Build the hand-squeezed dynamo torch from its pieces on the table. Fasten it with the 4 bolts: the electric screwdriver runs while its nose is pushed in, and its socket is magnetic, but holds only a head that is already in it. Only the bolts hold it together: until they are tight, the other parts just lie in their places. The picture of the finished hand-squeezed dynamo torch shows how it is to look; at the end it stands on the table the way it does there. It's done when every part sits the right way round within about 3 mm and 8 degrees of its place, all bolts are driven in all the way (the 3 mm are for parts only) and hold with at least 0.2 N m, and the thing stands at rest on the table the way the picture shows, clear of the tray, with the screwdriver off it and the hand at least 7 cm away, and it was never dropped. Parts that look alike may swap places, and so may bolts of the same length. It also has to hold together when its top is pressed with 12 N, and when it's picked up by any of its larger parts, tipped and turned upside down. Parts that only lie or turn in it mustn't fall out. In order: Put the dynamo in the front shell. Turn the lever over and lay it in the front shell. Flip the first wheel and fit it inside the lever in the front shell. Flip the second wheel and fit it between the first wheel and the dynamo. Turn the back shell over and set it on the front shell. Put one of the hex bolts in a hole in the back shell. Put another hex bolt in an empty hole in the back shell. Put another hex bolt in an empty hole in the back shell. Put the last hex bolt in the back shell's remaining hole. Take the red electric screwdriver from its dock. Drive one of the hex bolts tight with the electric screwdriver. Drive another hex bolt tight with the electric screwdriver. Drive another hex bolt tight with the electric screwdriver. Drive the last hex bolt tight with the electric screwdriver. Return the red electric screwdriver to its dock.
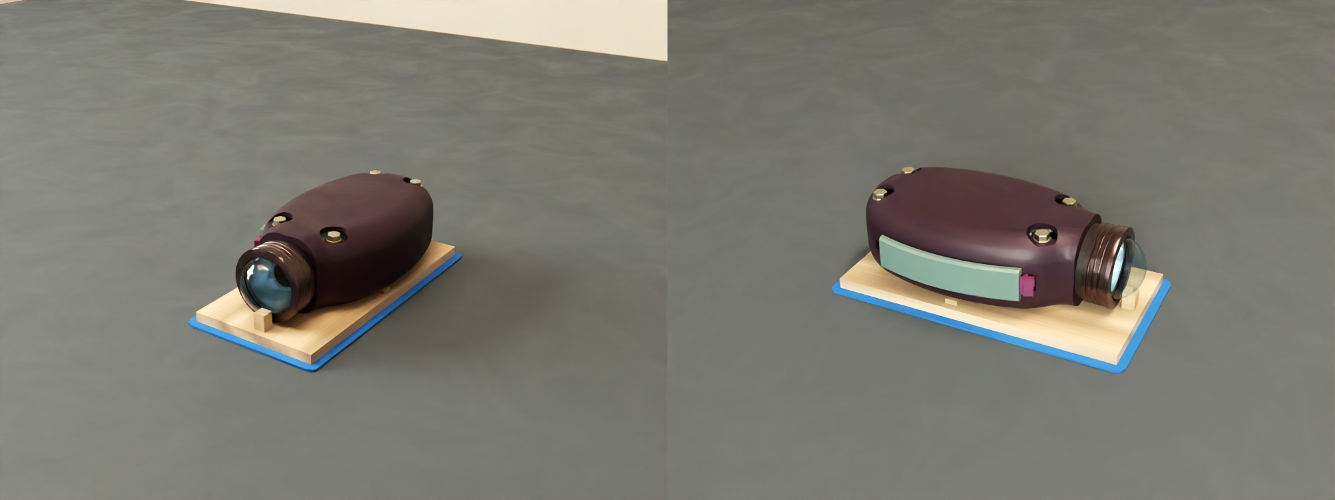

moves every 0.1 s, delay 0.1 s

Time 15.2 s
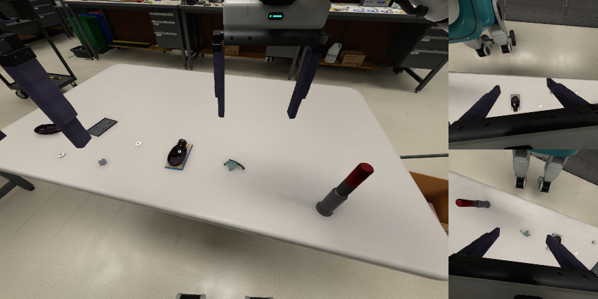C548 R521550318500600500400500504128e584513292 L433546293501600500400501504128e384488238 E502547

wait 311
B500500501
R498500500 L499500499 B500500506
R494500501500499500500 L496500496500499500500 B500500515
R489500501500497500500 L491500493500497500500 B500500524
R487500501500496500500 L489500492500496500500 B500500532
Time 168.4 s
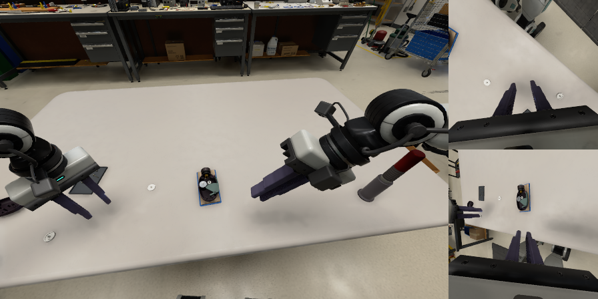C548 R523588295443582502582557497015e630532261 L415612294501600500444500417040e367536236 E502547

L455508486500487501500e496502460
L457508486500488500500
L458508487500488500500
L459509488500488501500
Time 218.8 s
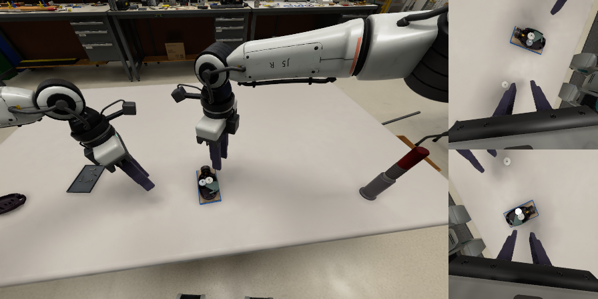C548 R501596324501600500537499593035e568513294 L449608315519598499560487421040e381526269 E502547

L483524521501503513500
L488523515501502510500
L493520509501501506500
L497515504501500503500
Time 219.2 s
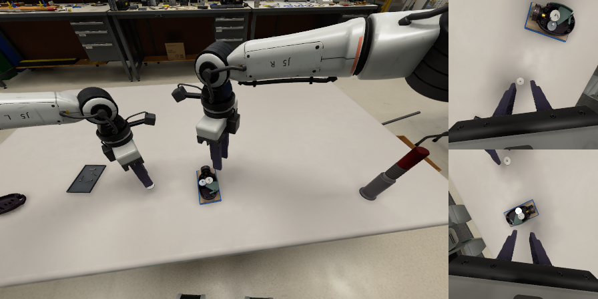C548 R501596324502600500537499593035e568513294 L442619323501600499558499418040e387527277 E502547

L499510501
L499506500
hold
hold
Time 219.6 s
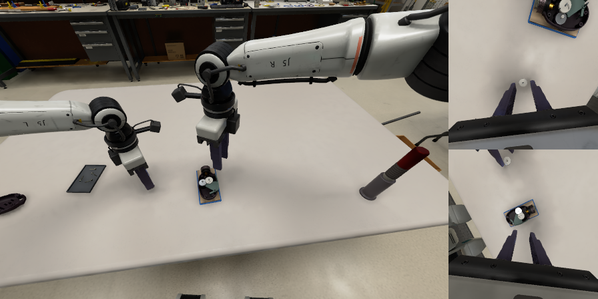C548 R501596324502600500537499593035e568513294 L442623324500600500558500418040e388528277 E502547

hold
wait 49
L500500500500500500474
L500503500e502498502
L501508501
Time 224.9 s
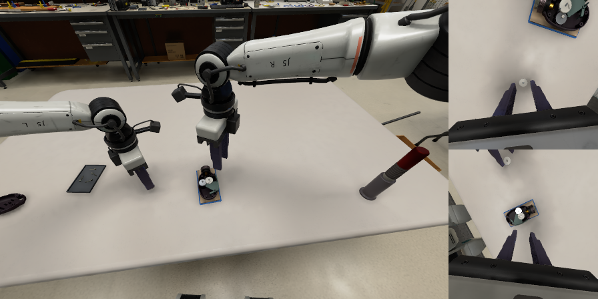C548 R501596324502600500537499593035e568513294 L442624324500600500558500418040e388528278 E502547

L501510501
L500511499
L500508499
L501505500
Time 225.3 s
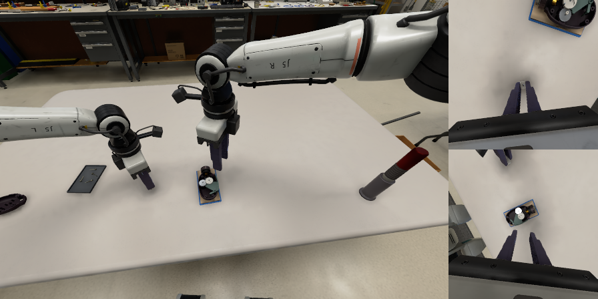C548 R501597324502600500537499593035e568514294 L442628324500600500558500419014e389530279 E502547

hold
L500501500
L499501500500500500486
hold
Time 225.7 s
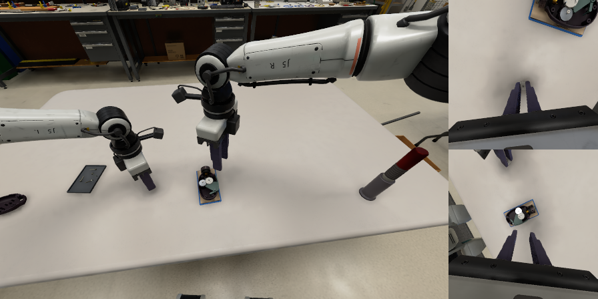C548 R501596324502600500537499593035e568514294 L442629324500600500558500418014e389530279 E502547

L500500500
hold
hold
hold
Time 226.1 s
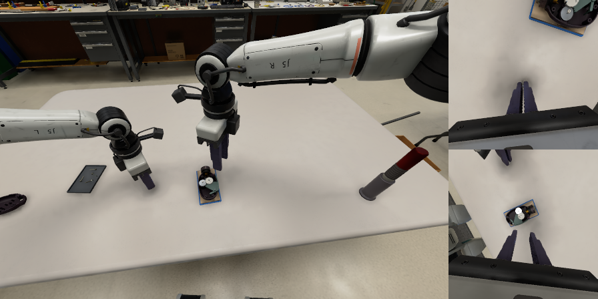C548 R501596324502600500537499593035e568514294 L442629324500600500558500418005e389530279 E502547

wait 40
R500500500500500501507 L500498500
R500500498500500503500 L500495500
R500499495500500507500 L501490499500499499500
R499497492501500512500 L503485498500498498500
